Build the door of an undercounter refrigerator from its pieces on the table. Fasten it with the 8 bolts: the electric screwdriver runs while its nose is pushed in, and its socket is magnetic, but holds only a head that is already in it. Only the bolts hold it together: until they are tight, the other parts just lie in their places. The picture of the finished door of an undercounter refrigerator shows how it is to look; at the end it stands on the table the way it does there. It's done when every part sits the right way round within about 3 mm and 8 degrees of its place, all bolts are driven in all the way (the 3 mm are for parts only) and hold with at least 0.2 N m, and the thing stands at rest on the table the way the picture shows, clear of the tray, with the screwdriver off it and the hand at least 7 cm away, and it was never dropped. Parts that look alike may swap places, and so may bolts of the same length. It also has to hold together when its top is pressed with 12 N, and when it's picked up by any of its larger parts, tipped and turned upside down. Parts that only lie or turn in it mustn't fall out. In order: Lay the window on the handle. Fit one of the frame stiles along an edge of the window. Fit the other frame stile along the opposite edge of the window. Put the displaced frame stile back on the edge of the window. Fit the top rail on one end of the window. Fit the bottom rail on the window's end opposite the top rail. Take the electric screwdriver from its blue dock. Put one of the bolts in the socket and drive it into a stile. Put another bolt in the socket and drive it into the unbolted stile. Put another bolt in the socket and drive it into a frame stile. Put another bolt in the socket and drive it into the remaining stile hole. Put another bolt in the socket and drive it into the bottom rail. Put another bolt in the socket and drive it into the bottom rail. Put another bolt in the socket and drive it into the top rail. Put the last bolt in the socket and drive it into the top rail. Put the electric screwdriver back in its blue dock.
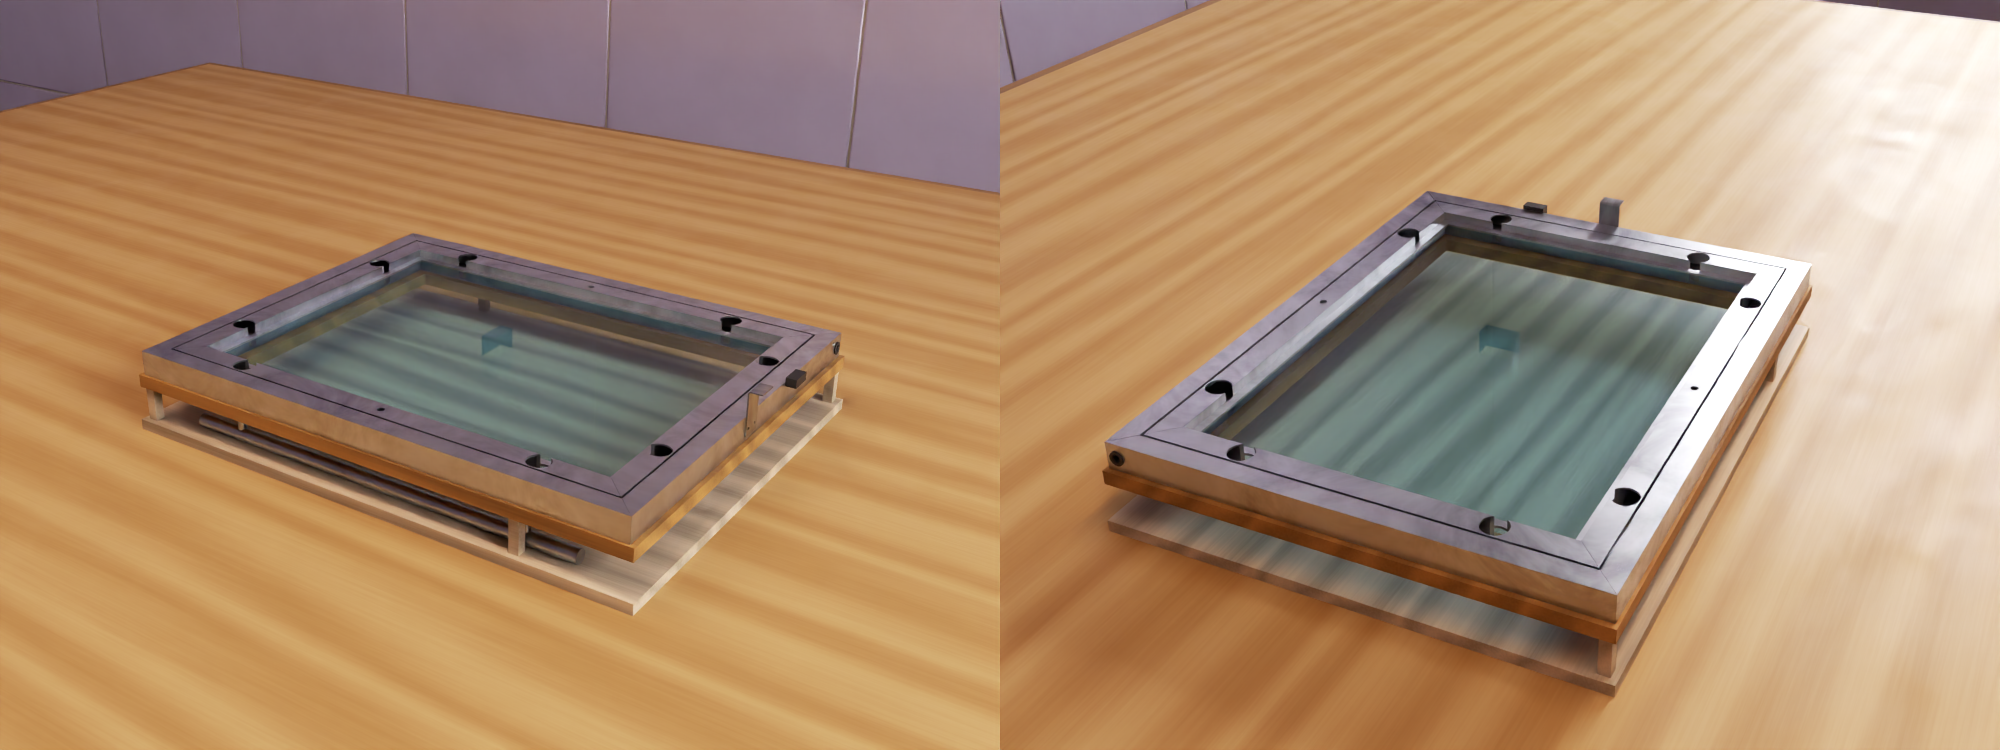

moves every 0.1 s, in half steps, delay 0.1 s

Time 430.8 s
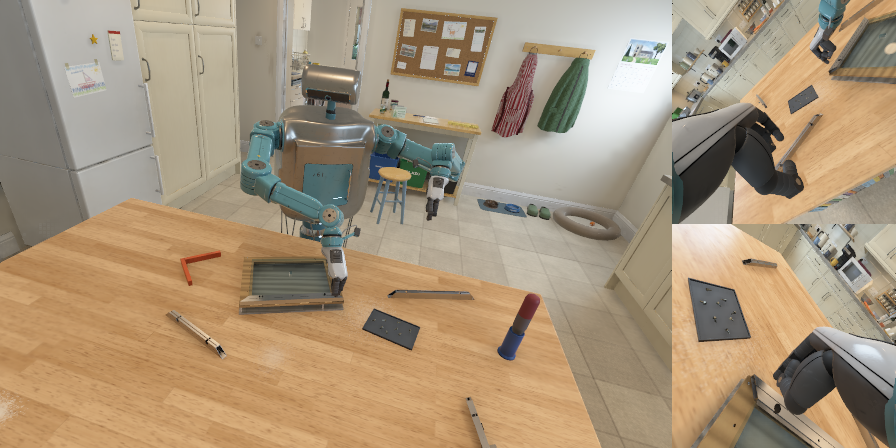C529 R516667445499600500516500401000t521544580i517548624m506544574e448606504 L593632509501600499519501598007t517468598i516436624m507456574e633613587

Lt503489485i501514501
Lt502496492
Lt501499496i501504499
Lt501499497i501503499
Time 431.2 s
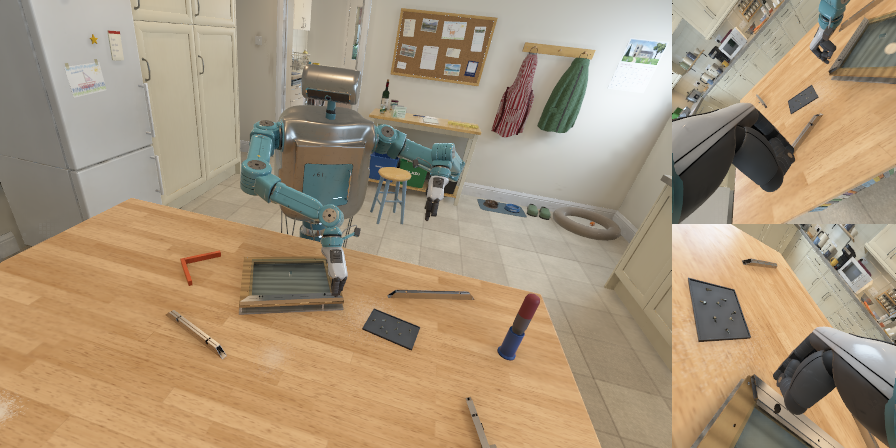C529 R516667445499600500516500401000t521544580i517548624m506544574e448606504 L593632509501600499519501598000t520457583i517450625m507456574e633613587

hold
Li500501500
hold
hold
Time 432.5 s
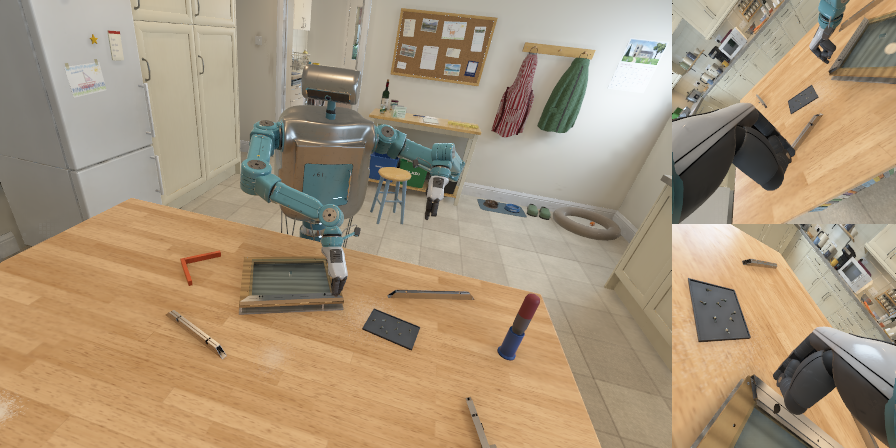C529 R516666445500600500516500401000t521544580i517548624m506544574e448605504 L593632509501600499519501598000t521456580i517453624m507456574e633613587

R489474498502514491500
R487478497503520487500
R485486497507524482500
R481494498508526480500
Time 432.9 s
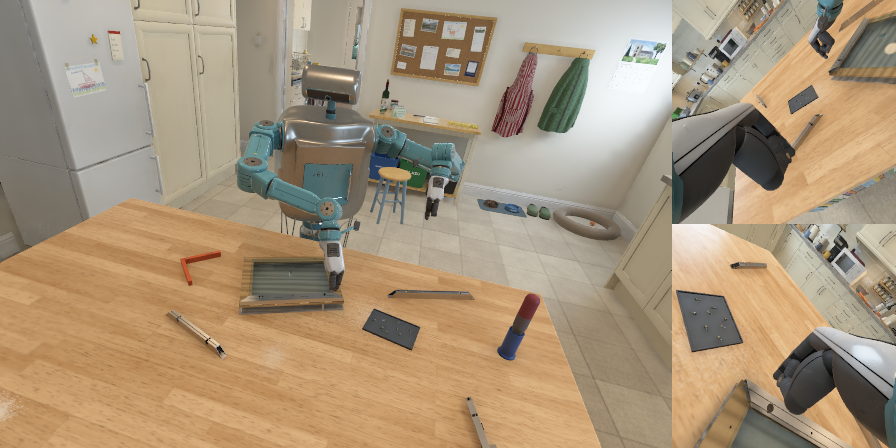C529 R515661445508600502504502400000t521544580i517548624m506544574e444604503 L593632509501600499519501598000t521456580i517453624m507456574e633613587

R481498498508528480500
R481498498508530480500
R481498498508530478500 L500500498
R481498496508530478500 L491504494498502500500
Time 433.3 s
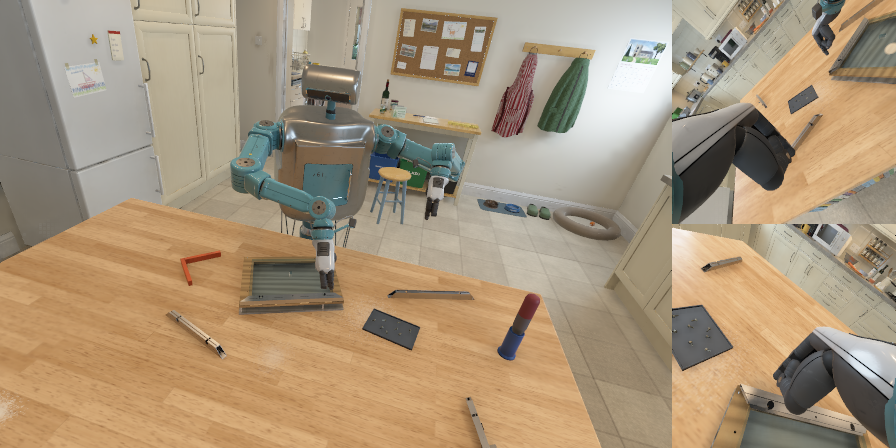C529 R511660444526596504482509402000t521544580i517548624m506544574e439606504 L593632509501600499519501598000t521456580i517453624m507456574e633613587

R481500496508530480500 L481508486
R483498497508528480500 L466514474496502503500
R483498497508528478500 L452518465495500503500
R483500497508530478500 L436524458495502503500
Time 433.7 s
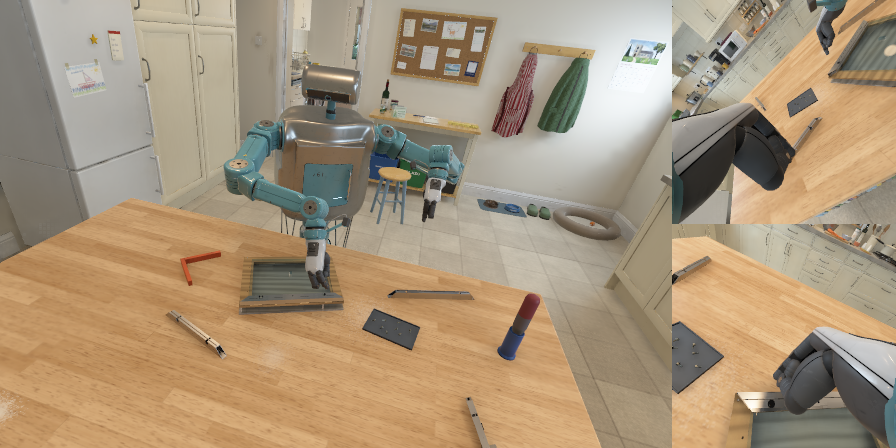C529 R507659443542591502463519409000t521544580i517548624m506544574e434608505 L586634504499600496520504598000t521456580i517453624m507456574e630616581

R482500500508530480500 L425526452493502504500
R482500500508530480500 L422530449491502504500
R482500500508530480500 L422532449491502504500
R482500500508528478500 L422530451493502506500
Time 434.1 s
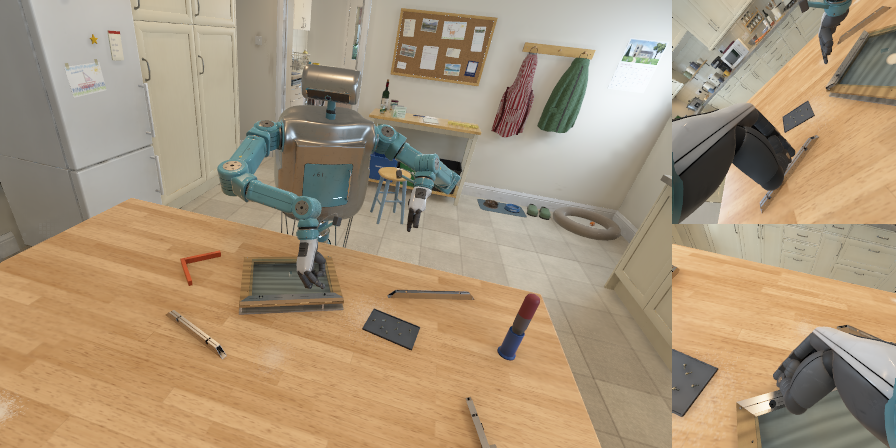C529 R504659443555583497448531420000t521544580i517548624m506544574e430610506 L570641493497600491522509597000t521456580i517453624m507456574e621624569

R482500500506528478500 L425528452493502506500
R482500500508530480500 L425526454491502504500
R480500500509530482500 L427526454491502504500e453520459
R478502502509530482500 L426528450491502504500
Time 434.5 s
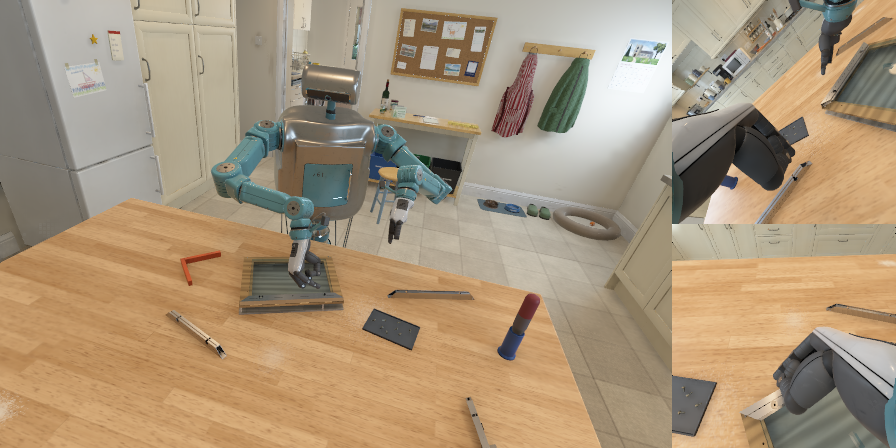C529 R501659443564576489439542433000t521544580i517548624m506544574e425613508 L555646484494599487523514596000t521456580i517453624m507456574e611629559

R476502503509530482500 L426530448491502504500
R476500503510530481500 L424530448491502506500
R474500503510530481500 L424530448493502506500
R475500505510530481500 L422530449491502504500
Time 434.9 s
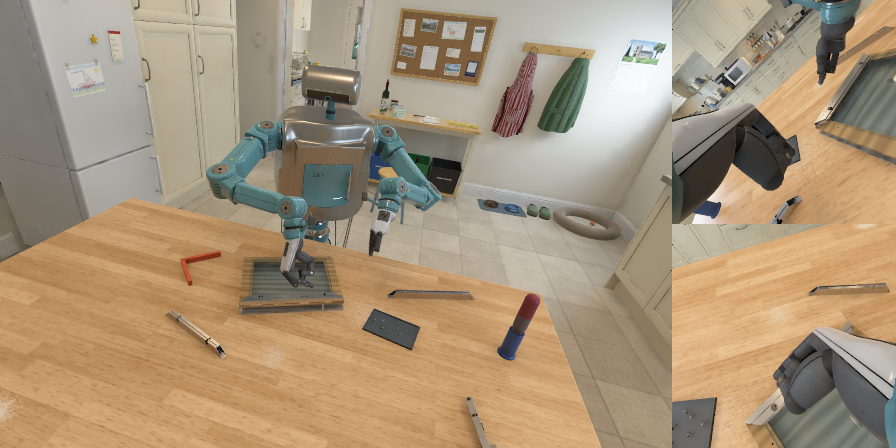C529 R496659443571568479432555451000t521544580i517548624m506544574e420615510 L539652473490598481524520595000t521456580i517453624m507456574e598633551

R475502505510532481500 L420530449491502504500
R475504505511532483500 L422532451491502504500
R475502505511530483500 L424532450491502504500
R476502505510530481500e480500510 L426532450491502506500
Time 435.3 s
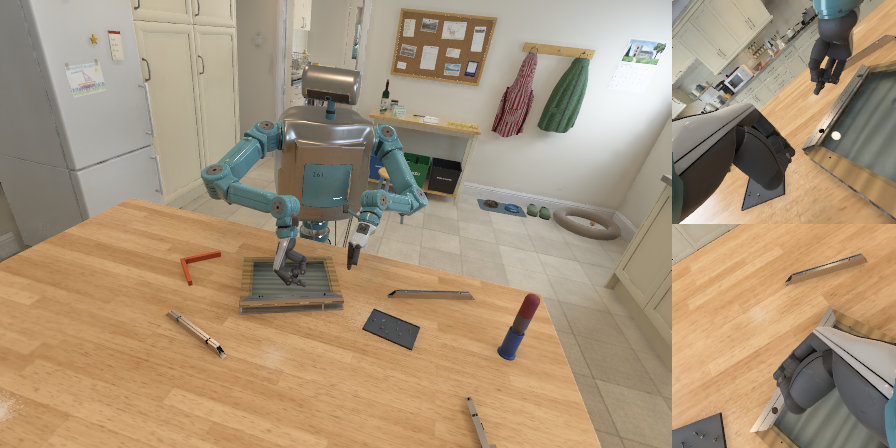C529 R490659443573560467431567471000t521544580i517548624m506544574e416617512 L523659462487596476525526593000t521456580i517453624m507456574e582635545

R476498503510530481500 L429530451491502506500
R476500505511530483500 L438526456493502504500
R476504505511530483500 L448522464493502504500e451482481
R475502505510530481500 L464516475
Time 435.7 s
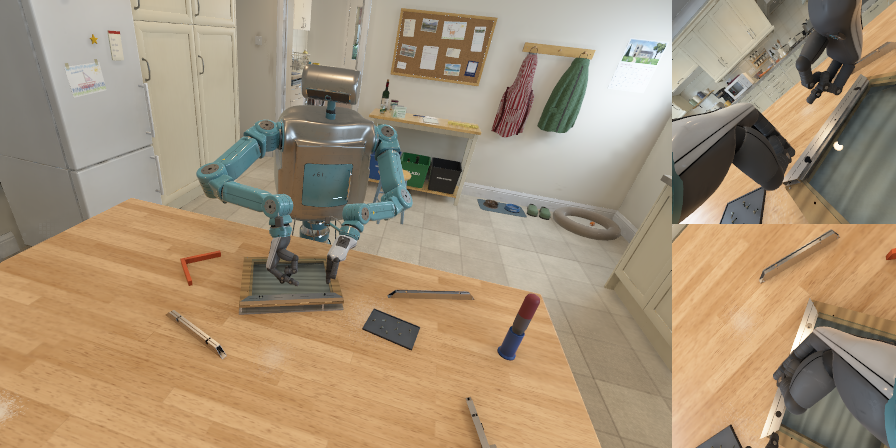C529 R484659444571553453438578494000t521544580i517548624m506544574e412617514 L507665451483594471526532591000t521456580i517453624m507456574e568633541

R477500507510530481500 L479510486e485486489
R476502505511532483500 L491504494498500500500
R478502504511532483500
R478502504510530481500
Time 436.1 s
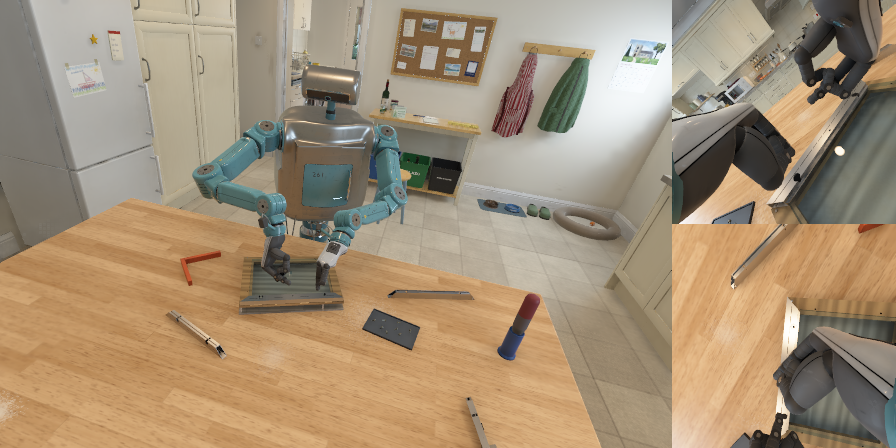C529 R480659445566548442448585511000t521544580i517548624m506544574e408619516 L504667449483594470526534591000t521456580i517453624m507456574e566631540

R477502507511530483500
R477502509511530483500
R478502513511530483500
R479504515511532485500
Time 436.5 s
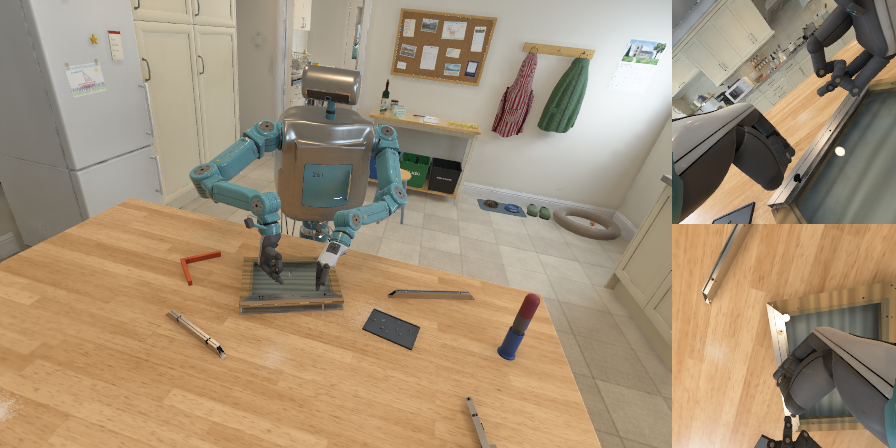C529 R474659446556545431466589530000t521544580i517548624m506544574e405620519 L504667449483594470526534591000t521456580i517453624m507456574e566631540

R481506518513532485500
R481506518513530485500
R482504520513530485500
R481504518515530485500
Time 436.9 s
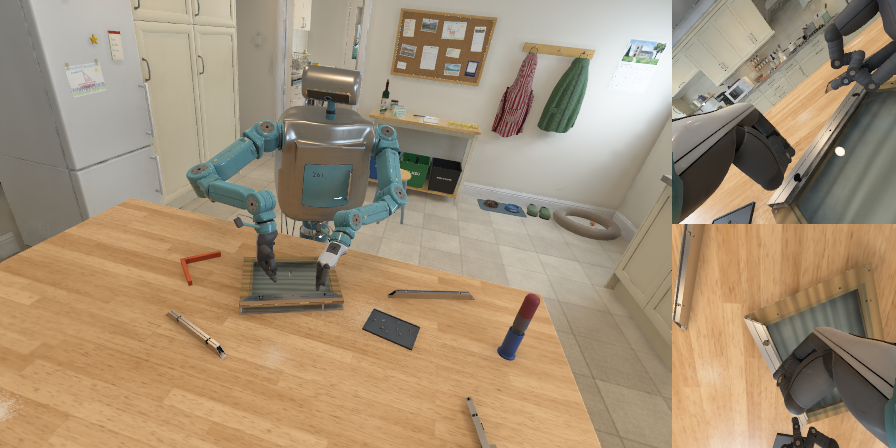C529 R470661450546546424482589543000t521544580i517548624m506544574e402621522 L504667449483594470526534591000t521456580i517453624m507456574e566631540

R481504518515530485500
R481506518514530487500
R481506518514532487500
R481506518513532485500
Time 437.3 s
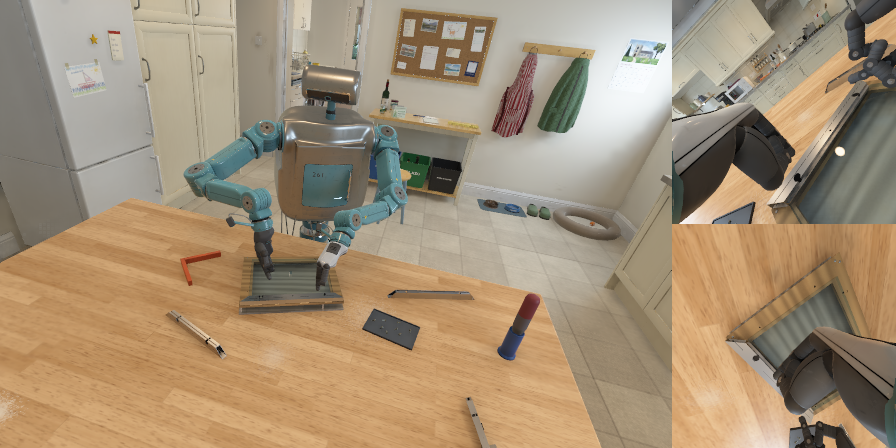C529 R465662454533550420502585553000t521544580i517548624m506544574e399621524 L504667449483594470526534591000t521456580i517453624m507456574e566631540

R481504518513530485500
R481504518513530485500
R481504516513530485500
R481506516515532485500
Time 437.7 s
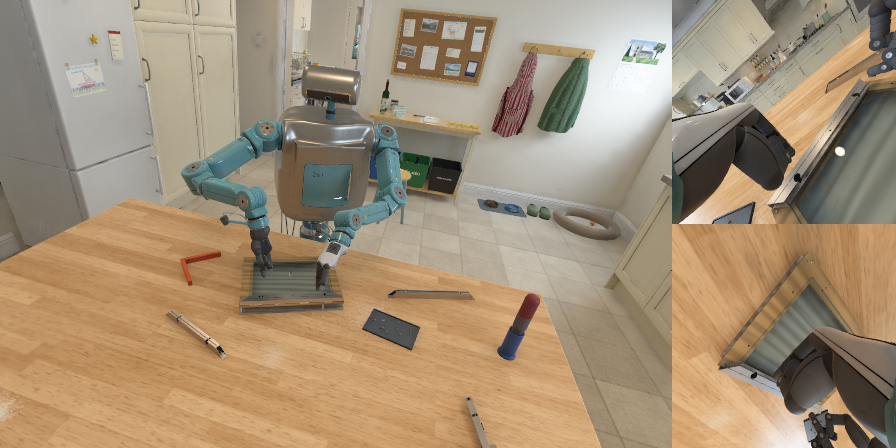C529 R460663458519555419527576558000t521544580i517548624m506544574e395621528 L504667449483594470526534591000t521456580i517453624m507456574e566631540

R479506519515532485500
R481506518513530485500
R481504516514530487500
R481504516514530487500
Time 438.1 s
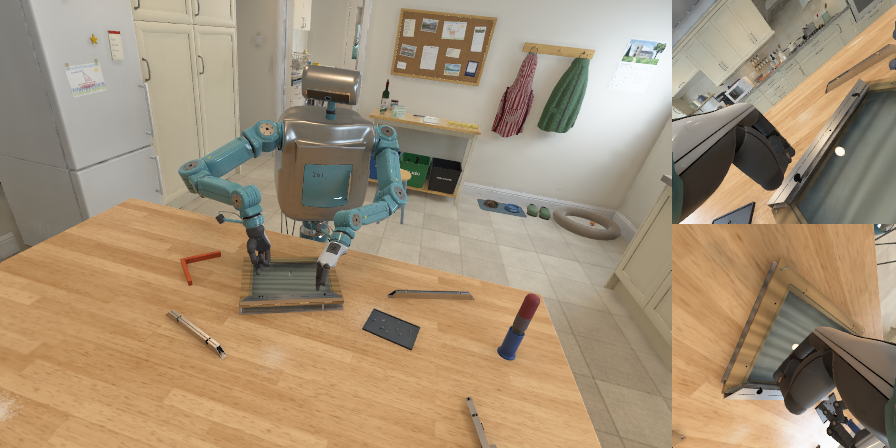C529 R456664461508561421546568557000t521544580i517548624m506544574e392621531 L504667449483594470526534591000t521456580i517453624m507456574e566631540

R483504516513530485500
R485504517515530485500
R490502520516530487500e486488511
R493502524518530486500
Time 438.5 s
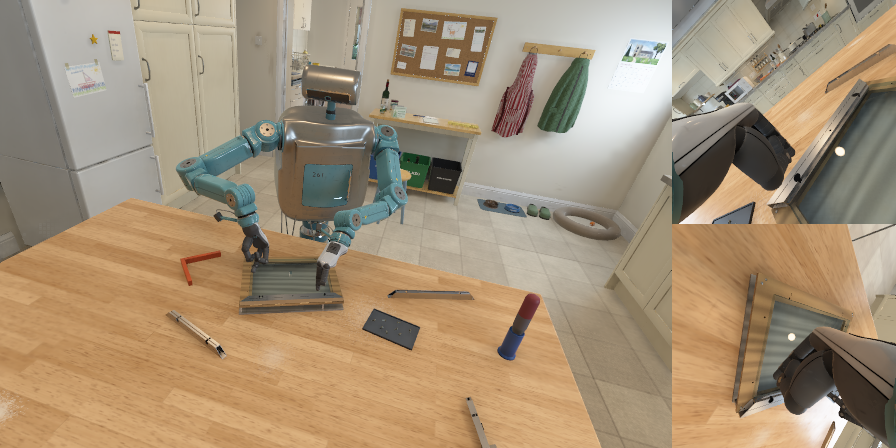C529 R452665466498569428565556552000t521544580i517548624m506544574e389620534 L504667449483594470526534591000t521456580i517453624m507456574e566631540

R497500523518530486500
R499500523518530486500 L500500500
R499498525518530488500
R499498525518530488500
